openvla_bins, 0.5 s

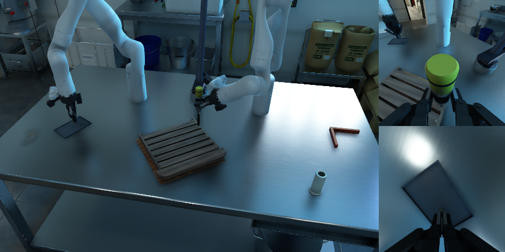R -550 -40 1464, 0 79 61, -29 -59 76, 2. L 51 -104 1342, -60 13 79, 66 -46 59, 31. Camera 914, 0 -79 -61

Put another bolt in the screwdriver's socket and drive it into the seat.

137 104 97 120 107 81 0 129 129 126 128 128 128 1
